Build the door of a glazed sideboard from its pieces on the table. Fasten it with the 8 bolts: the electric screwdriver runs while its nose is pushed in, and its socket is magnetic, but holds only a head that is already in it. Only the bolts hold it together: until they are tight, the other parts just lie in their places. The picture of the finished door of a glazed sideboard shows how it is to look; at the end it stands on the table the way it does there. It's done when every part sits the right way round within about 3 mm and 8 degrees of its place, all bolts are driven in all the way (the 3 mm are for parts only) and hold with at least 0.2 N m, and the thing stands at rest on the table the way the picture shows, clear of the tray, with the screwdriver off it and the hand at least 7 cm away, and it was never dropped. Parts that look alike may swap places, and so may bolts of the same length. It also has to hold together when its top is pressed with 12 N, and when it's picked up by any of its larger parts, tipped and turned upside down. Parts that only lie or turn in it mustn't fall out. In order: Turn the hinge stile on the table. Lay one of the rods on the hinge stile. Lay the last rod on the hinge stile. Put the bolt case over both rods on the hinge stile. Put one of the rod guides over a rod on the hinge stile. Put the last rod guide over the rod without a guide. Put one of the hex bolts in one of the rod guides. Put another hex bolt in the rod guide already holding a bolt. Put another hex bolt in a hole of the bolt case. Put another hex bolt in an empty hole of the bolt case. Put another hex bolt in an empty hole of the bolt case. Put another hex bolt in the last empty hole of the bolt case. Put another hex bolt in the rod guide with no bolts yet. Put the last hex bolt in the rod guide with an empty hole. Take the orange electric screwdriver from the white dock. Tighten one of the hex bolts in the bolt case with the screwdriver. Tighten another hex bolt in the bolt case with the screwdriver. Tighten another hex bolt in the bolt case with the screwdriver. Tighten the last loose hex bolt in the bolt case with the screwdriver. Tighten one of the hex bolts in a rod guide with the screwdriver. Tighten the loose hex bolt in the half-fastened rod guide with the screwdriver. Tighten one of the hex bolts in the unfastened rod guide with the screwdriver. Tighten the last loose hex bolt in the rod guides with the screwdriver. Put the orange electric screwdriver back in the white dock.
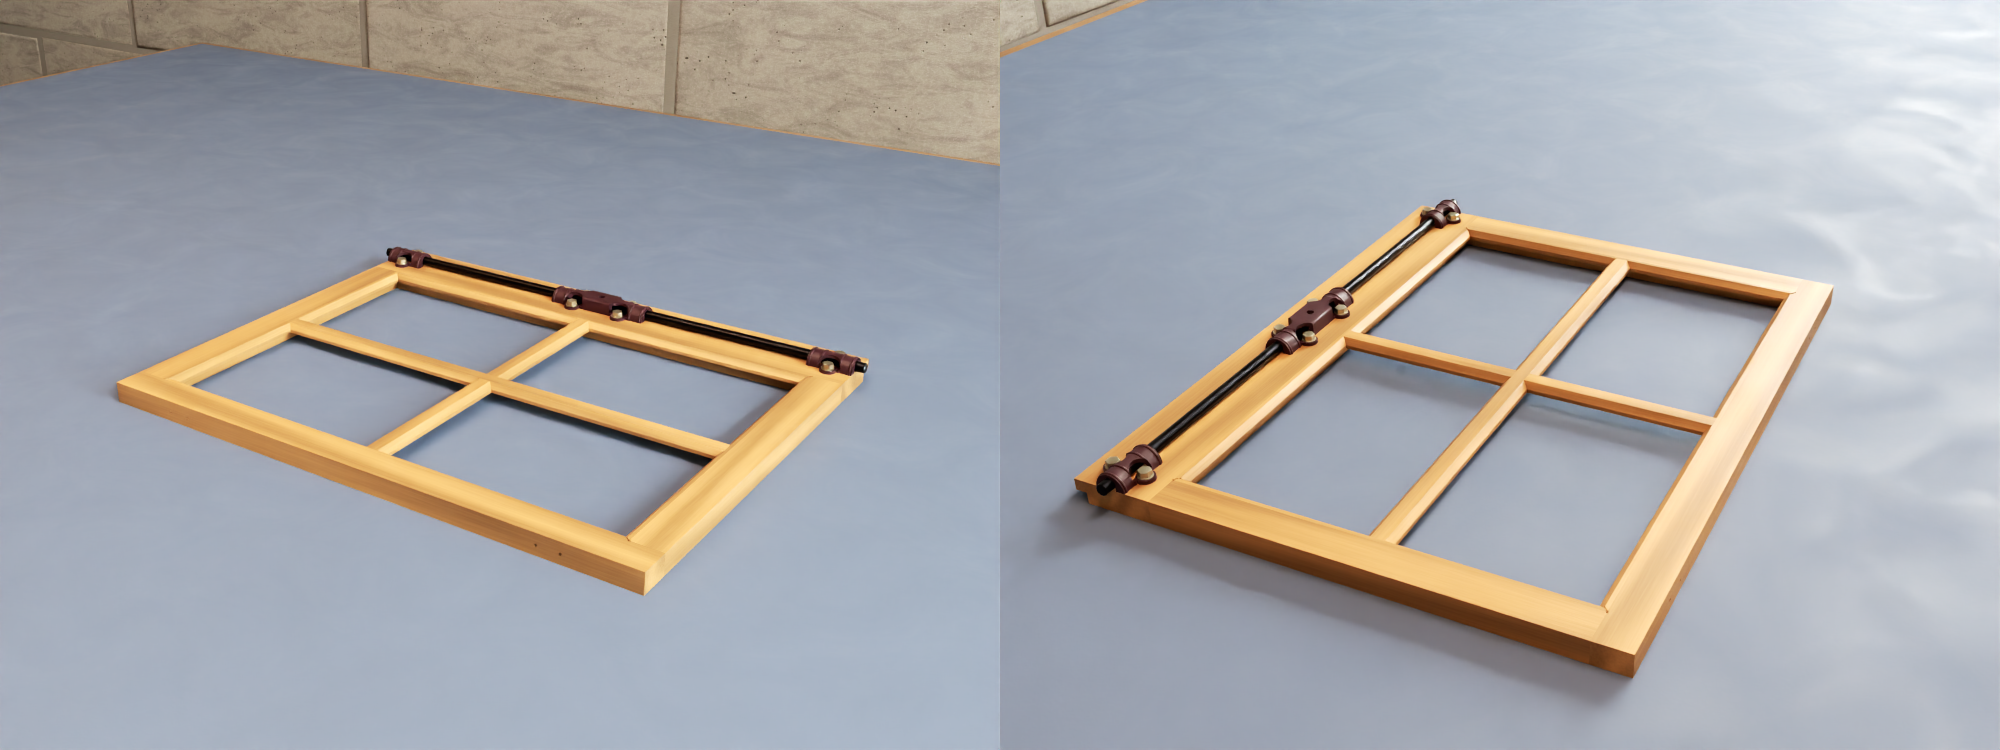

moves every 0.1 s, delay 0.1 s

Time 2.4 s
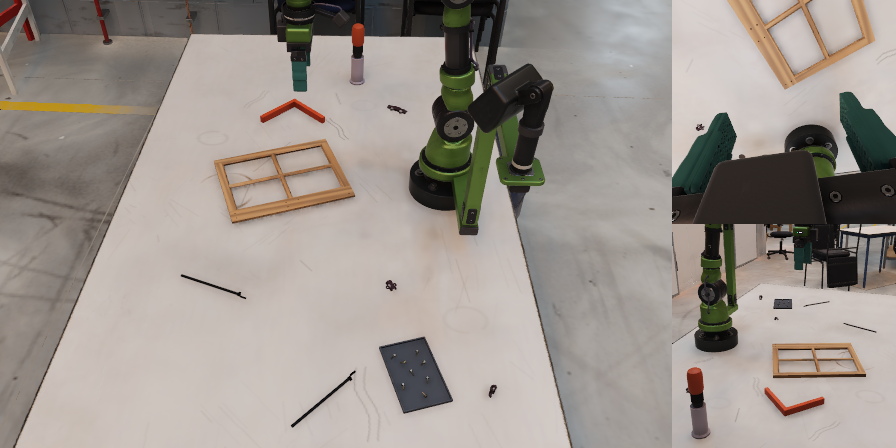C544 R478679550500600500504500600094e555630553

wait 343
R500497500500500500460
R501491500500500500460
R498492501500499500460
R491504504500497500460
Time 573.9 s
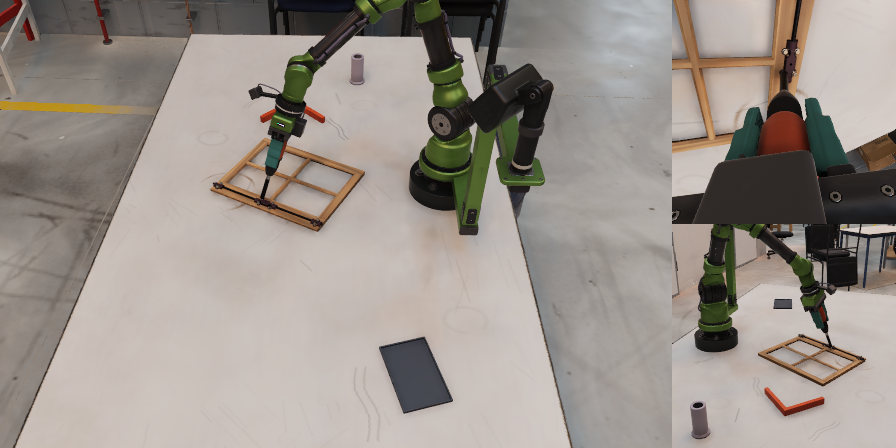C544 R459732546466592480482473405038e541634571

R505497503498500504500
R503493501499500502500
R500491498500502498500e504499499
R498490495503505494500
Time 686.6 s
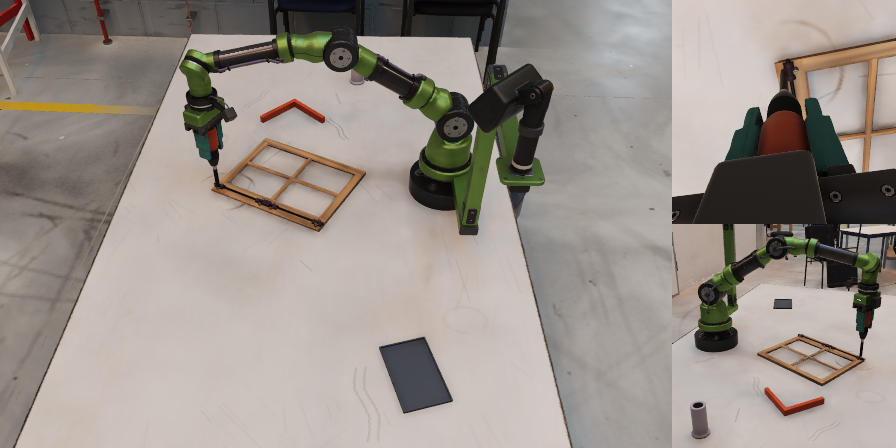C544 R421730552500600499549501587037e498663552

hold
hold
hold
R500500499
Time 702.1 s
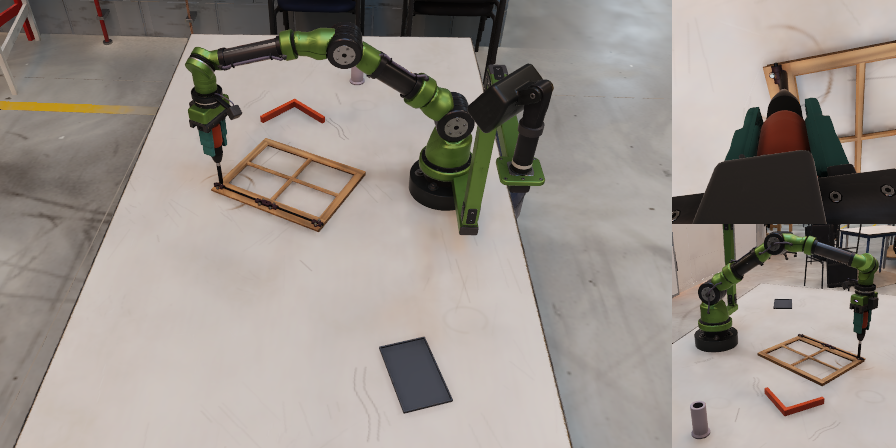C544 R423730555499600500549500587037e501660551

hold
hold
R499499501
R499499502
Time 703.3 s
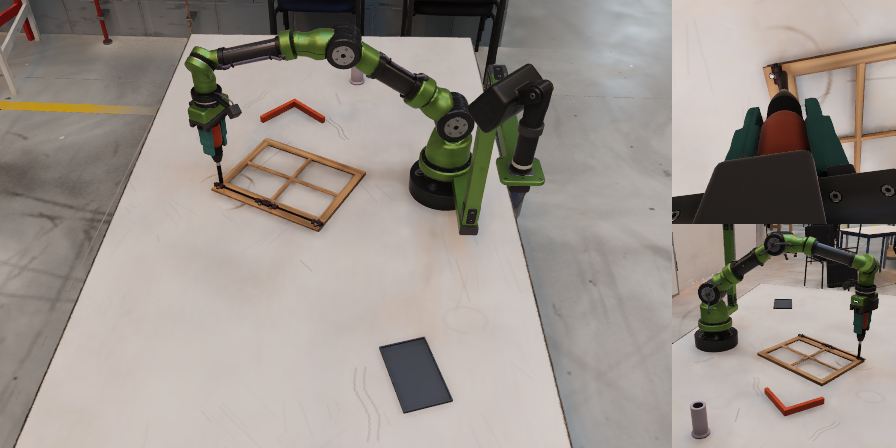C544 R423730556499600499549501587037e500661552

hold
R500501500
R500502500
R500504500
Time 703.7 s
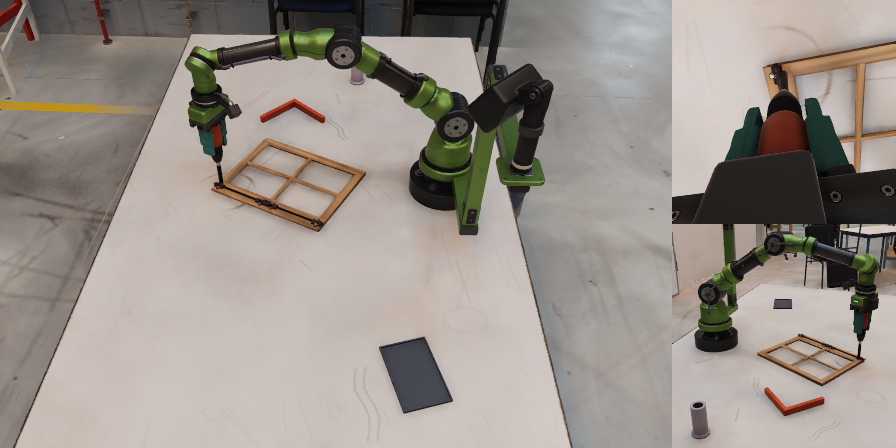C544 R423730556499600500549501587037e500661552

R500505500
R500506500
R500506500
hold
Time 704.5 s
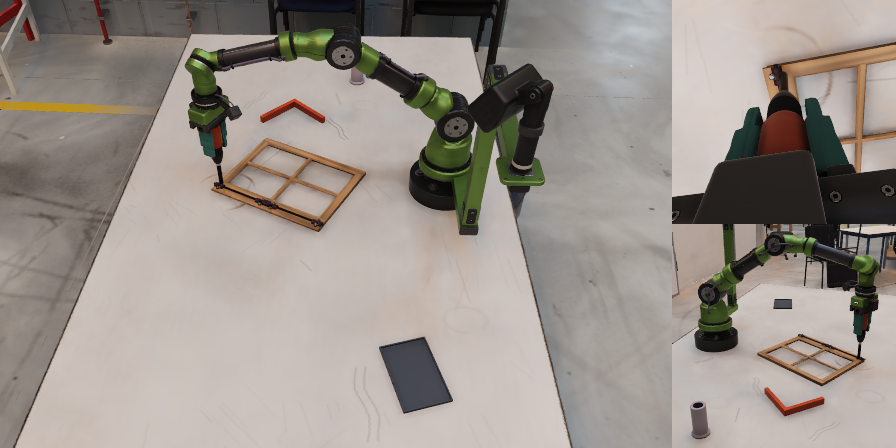C544 R423731556500600500549501587037e500661552

hold
hold
hold
R500506500
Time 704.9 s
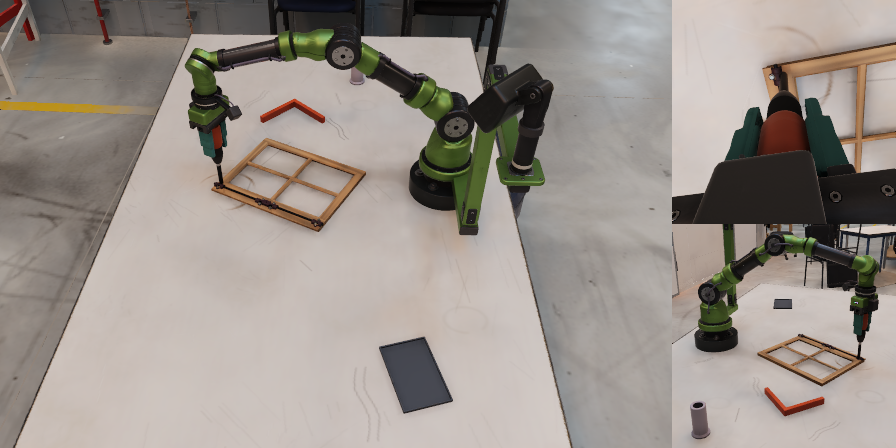C544 R423731556500600500549501587037e500661552

hold
hold
hold
hold
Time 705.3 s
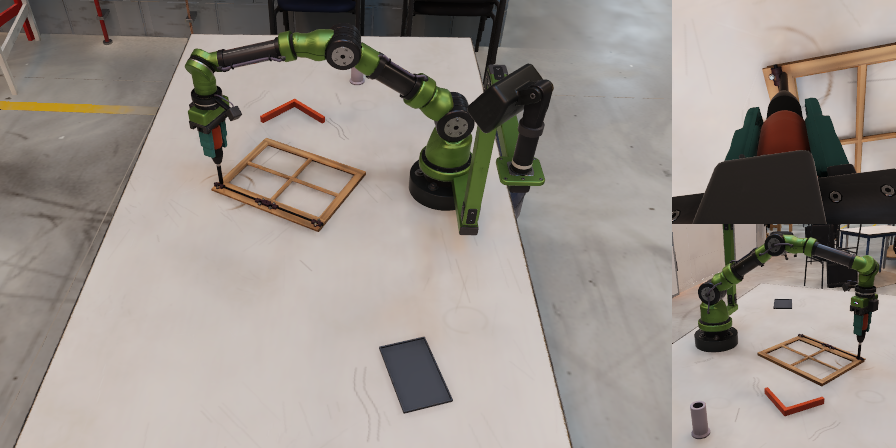C544 R423732556499600500549500587037e500661551

hold
hold
hold
R500505499
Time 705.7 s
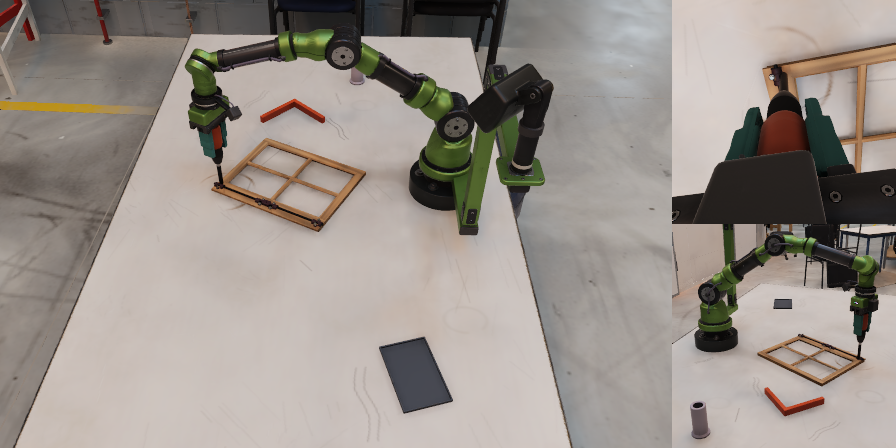C544 R423732556499600500549501587037e500661552

R500506499
hold
hold
hold
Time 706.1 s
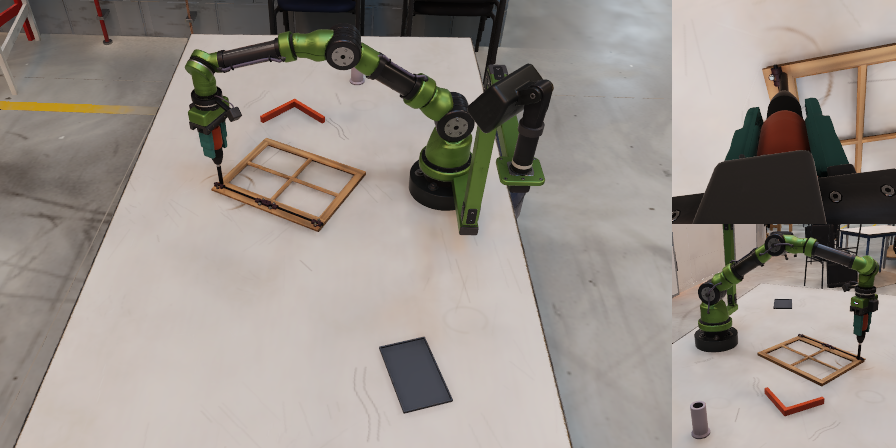C544 R423732556499600500549500587037e500661551

R500506499
hold
hold
hold
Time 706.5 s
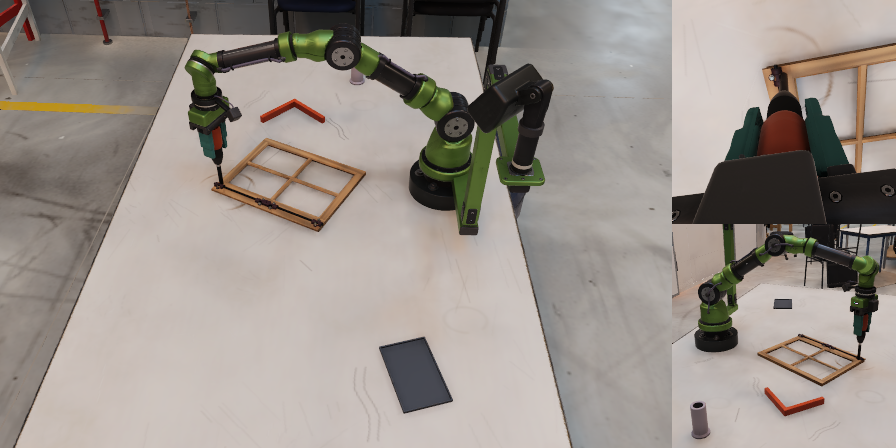C544 R423732556500600500549500587037e500662551

hold
hold
hold
hold
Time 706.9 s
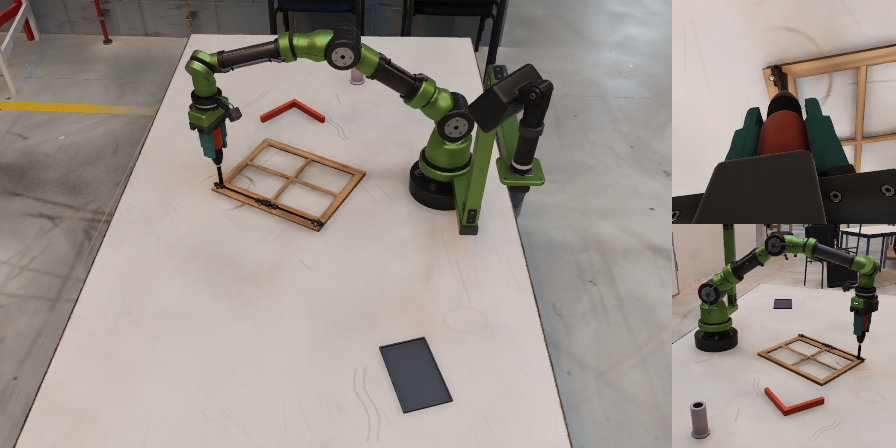C544 R423732556500600500548500588037e500662551

R500505500499501500500
hold
hold
hold
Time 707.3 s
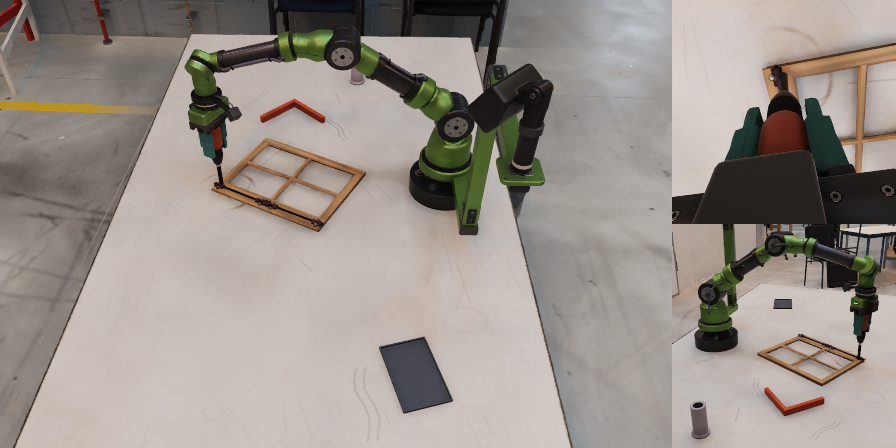C544 R423732556500600500549500587037e500662552

hold
hold
hold
hold
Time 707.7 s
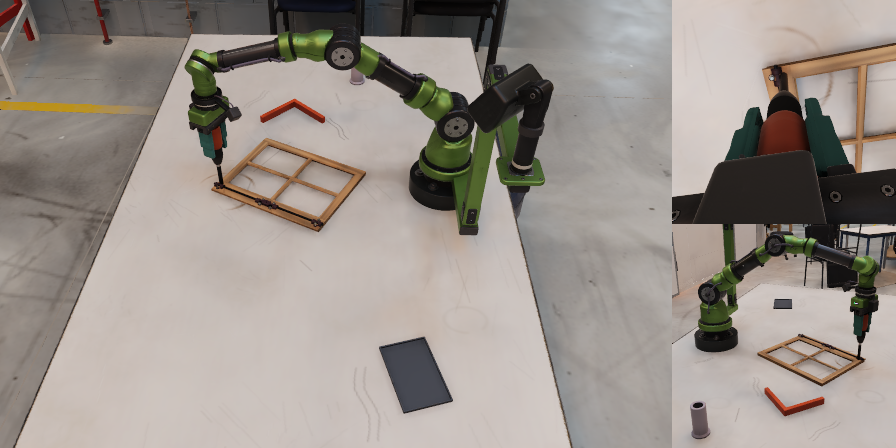C544 R423732556500600500549500587037e500662552

hold
hold
hold
hold
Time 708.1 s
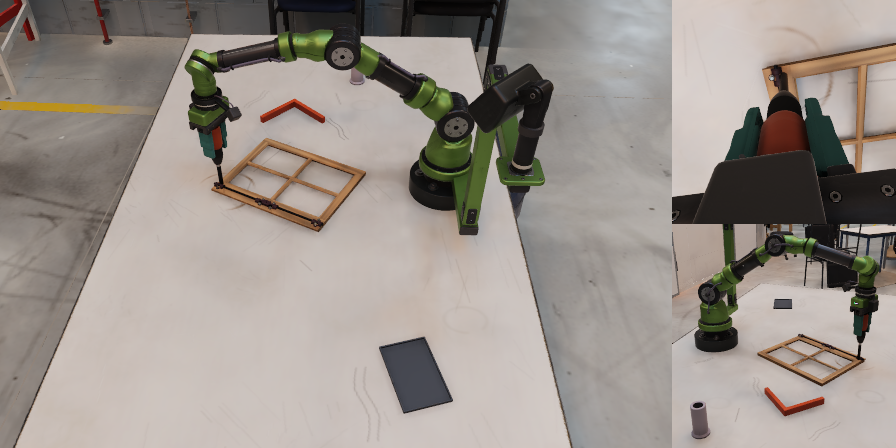C544 R423732556500600500549500587037e500662552

hold
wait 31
R500505499
R500502499
R501499498500500501500
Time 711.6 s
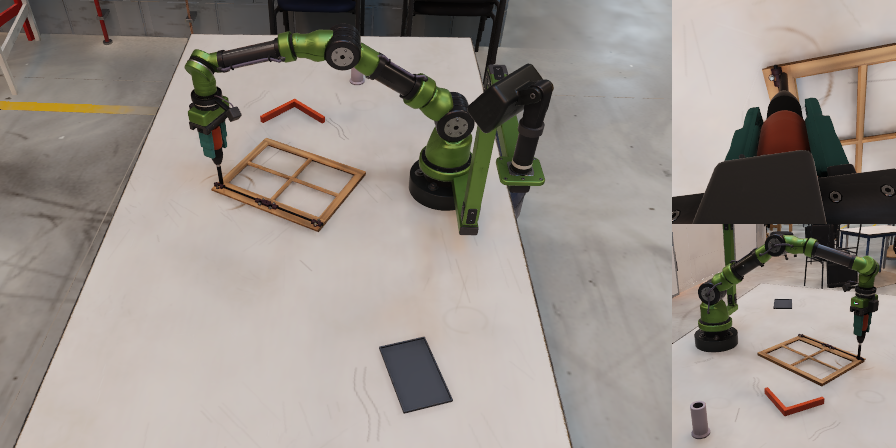C544 R423732556500600500549500587037e500662551

R503499497502500505500
R506500495504500508500
R508500494506500510500
R510500493506500512500
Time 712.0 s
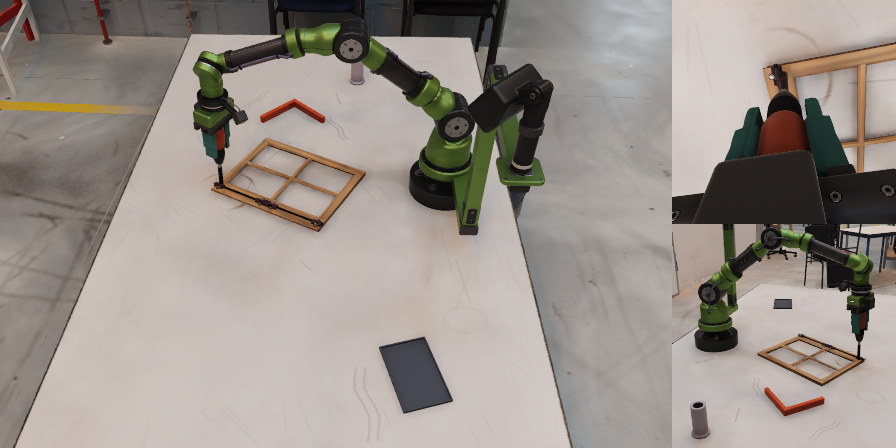C544 R425731554490599506549500587037e506654548

R511500493506500512500
R511501493506500511500
R511501494506500510500
R511501495505500510500
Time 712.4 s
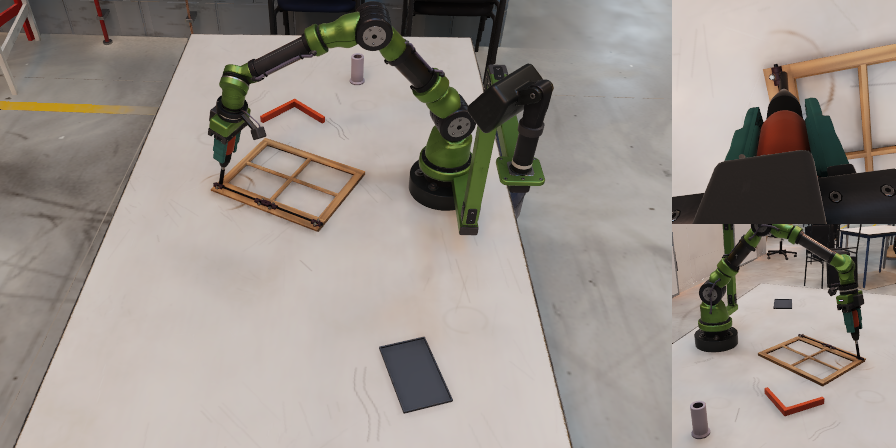C544 R430732552472595516549500587037e517645543

R509501495505500509500
R507500495504500507500
R505495497503500504500
R503490499501500502500
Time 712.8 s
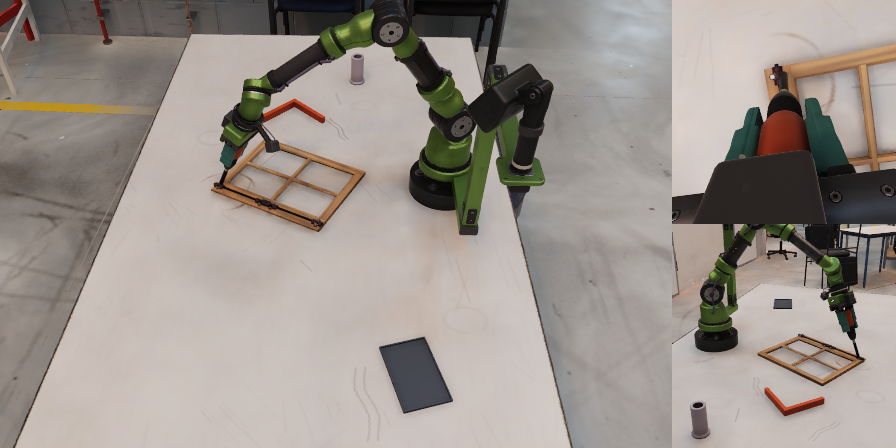C544 R433732550462590521549500587038e523642540

R502485500501500501500
R504480499500500500500
R514474493499500498500
R527473486497500495500
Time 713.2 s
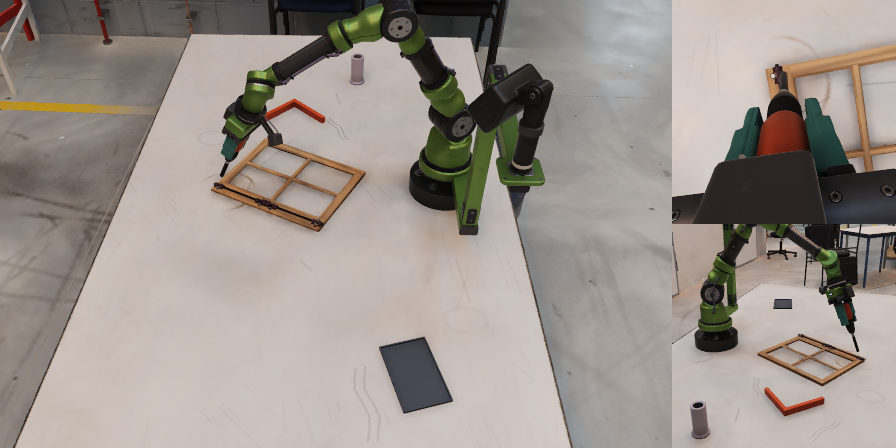C544 R436724549462590521549500587038e528639541

R538477480495500492500
R544483476494500490500
R548490473494500488500
R549496473493500487500
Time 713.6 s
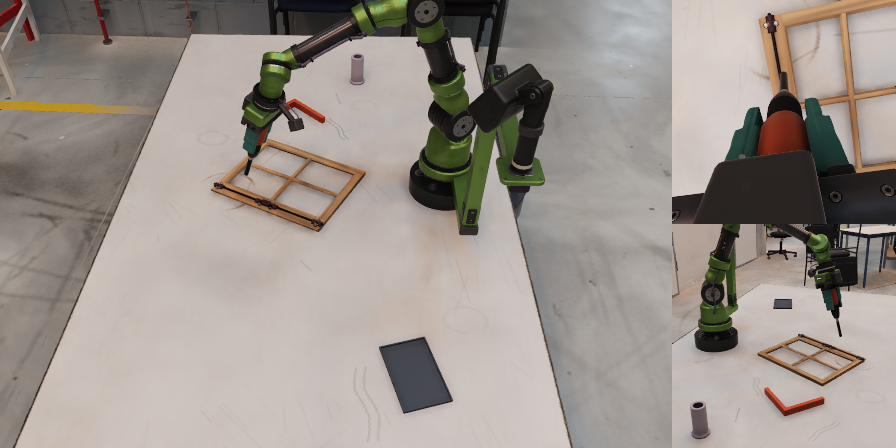C544 R454716539475596513549501587037e540633544

R549500473493500487500
R548503474493500487500
R546507474494500488500
R542511477495500490500
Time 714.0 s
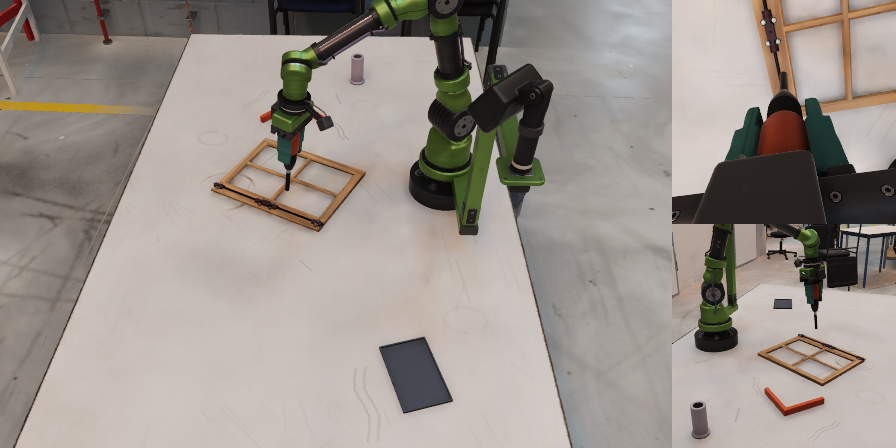C544 R474718528492600504549501587037e548631547

R531515484496500493500
R520517491497500495500
R509516495
R503513498
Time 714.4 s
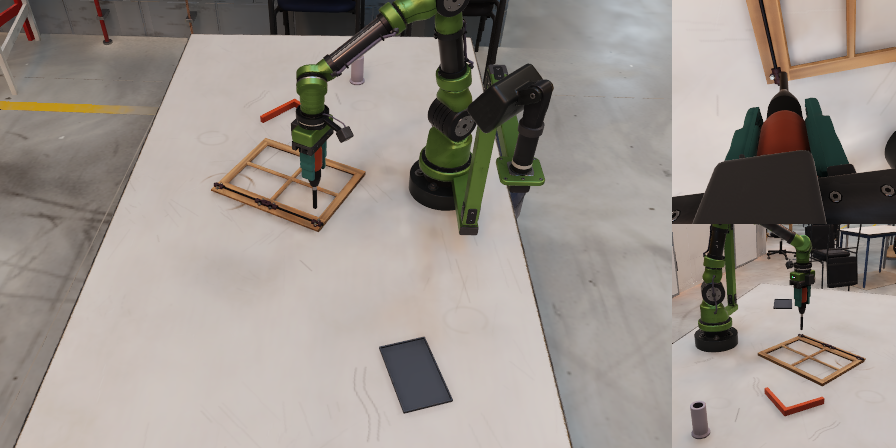C544 R484725523500600499549501587037e549631547

hold
R500501500
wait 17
R500500499
R502503496
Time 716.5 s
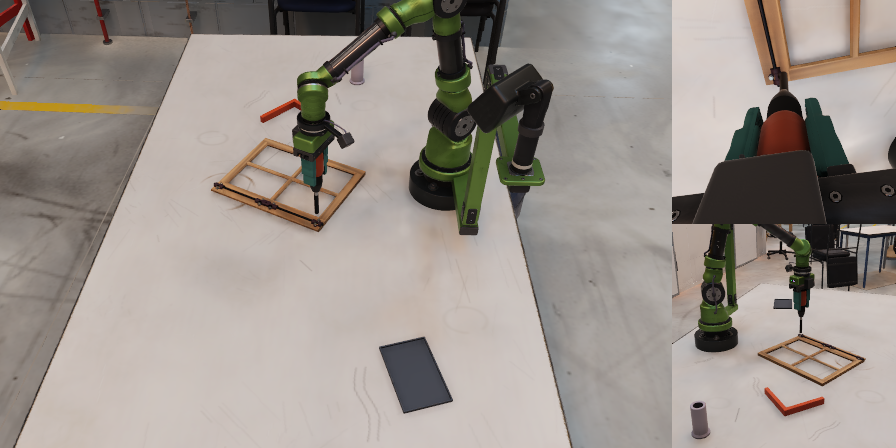C544 R484726523500600499549501587037e548631546

R503505495
R502506497
R501504498
hold
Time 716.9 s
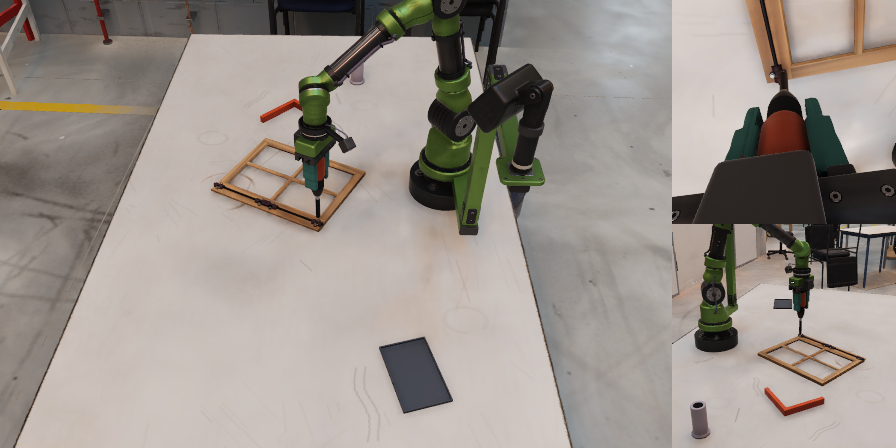C544 R485729521500600499549501587037e547631545

R500500500
hold
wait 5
R500500500
R500501500
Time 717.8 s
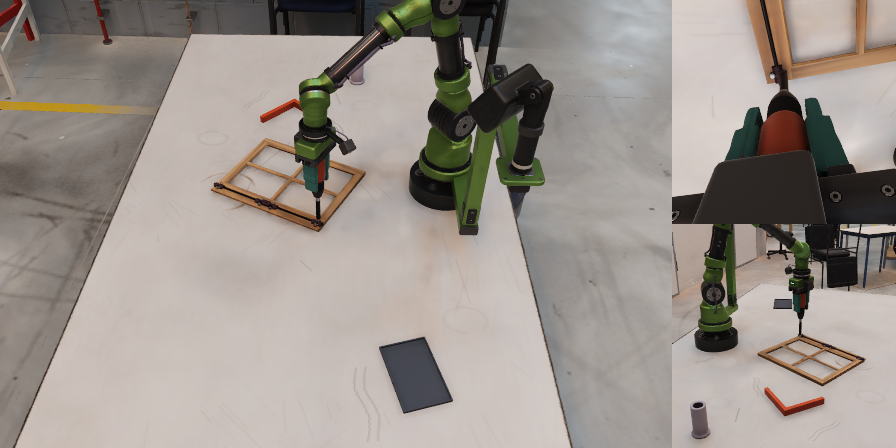C544 R485729521500600499549501587037e547631545

R500501500
R500501500
hold
R500500500
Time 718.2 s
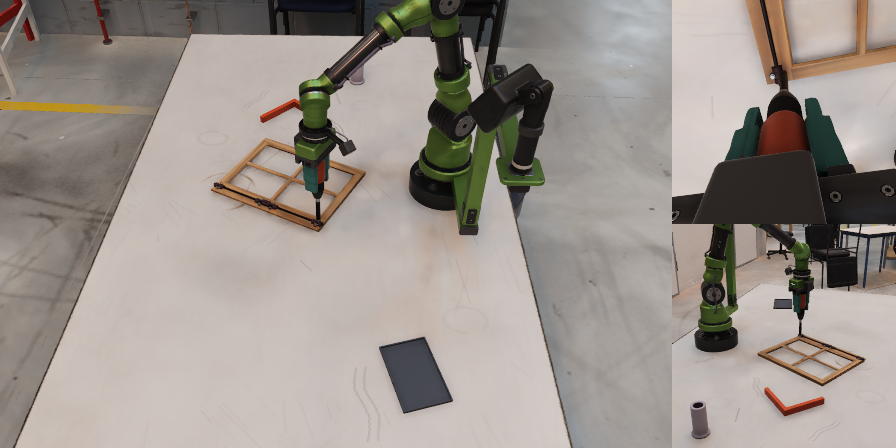C544 R485730521500600499549501587037e547631545

R500501500
hold
hold
hold
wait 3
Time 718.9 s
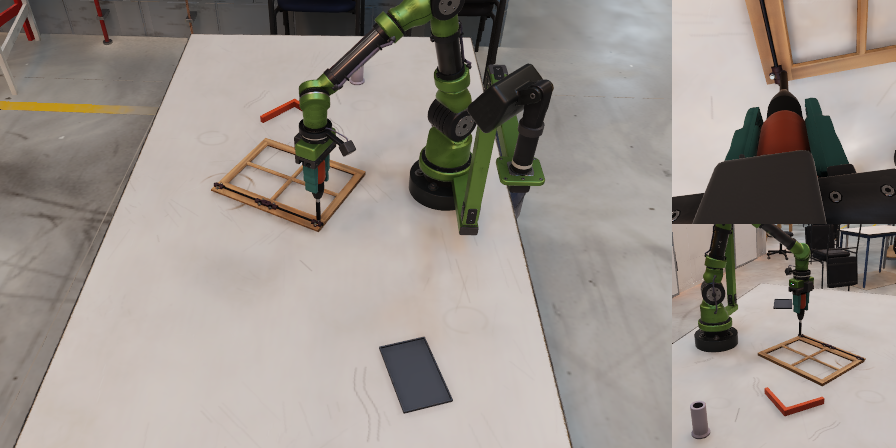C544 R485730521500600499549501587037e547631545

R500503500
R500504500
R500505500
R500505500
R500505500
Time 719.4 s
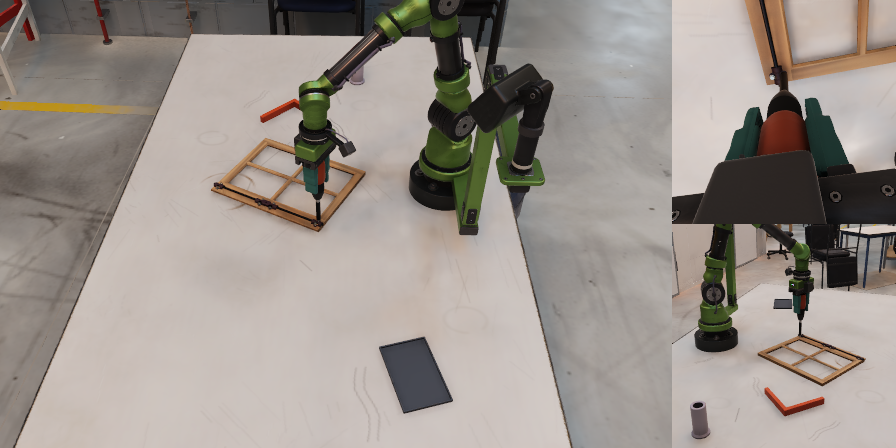C544 R485731521500600500549500587038e546632545

R500505500
hold
R500504500
hold
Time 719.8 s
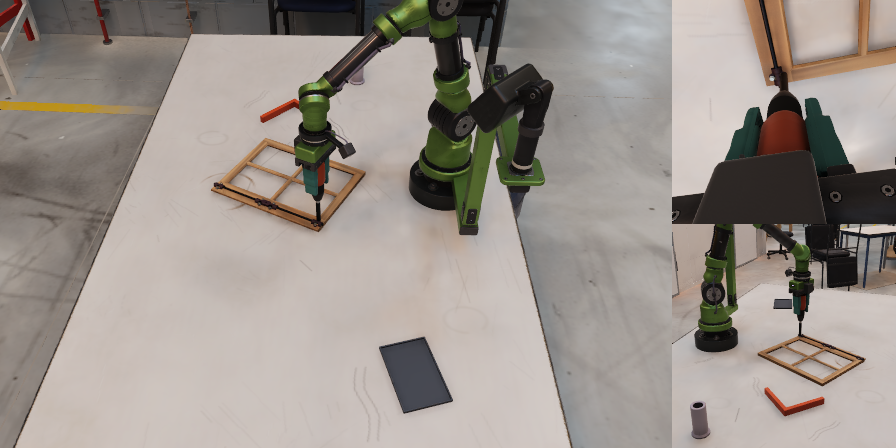C544 R485732521500600500549500587038e546632544

hold
R500504500
hold
hold
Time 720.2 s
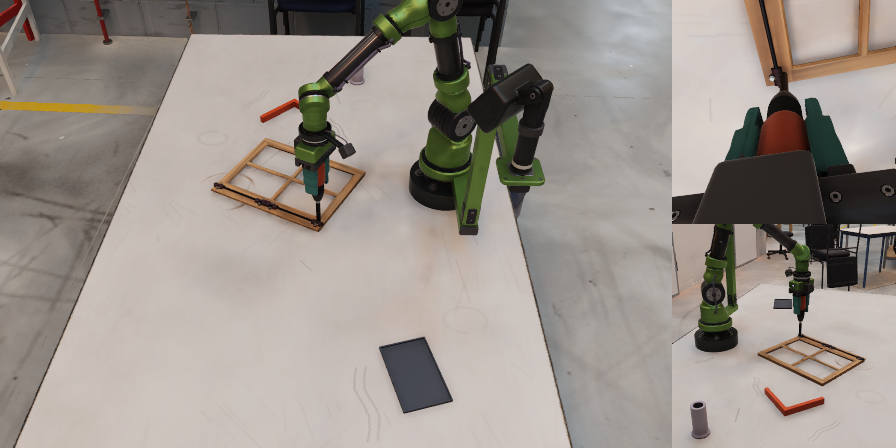C544 R485732521500600500549500587038e546632544

hold
R500504500
hold
hold
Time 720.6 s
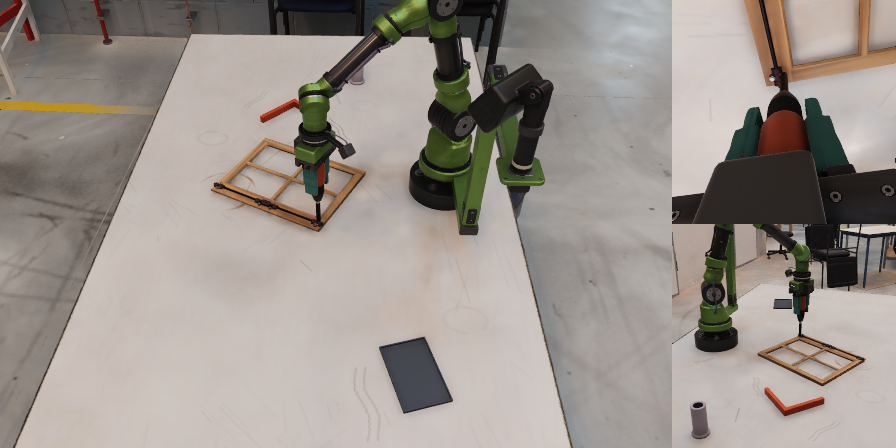C544 R485732521500600500549500587038e545632544

hold
hold
hold
hold
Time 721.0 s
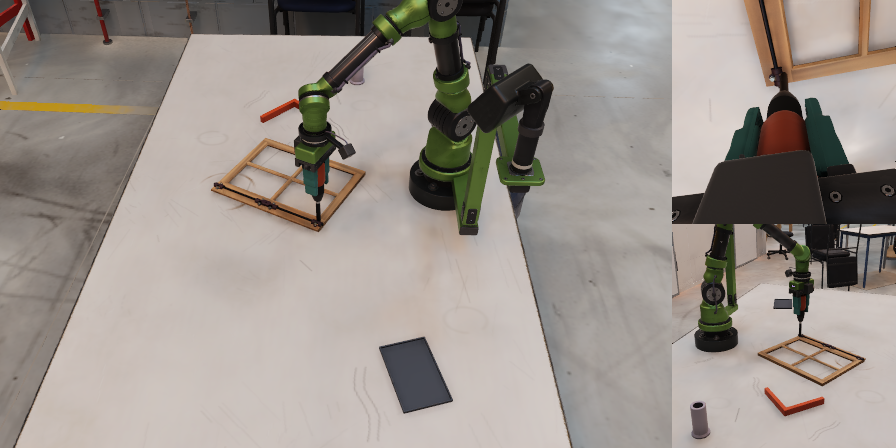C544 R485732521500600500549500587038e545632544

hold
R500504500
hold
R500505500
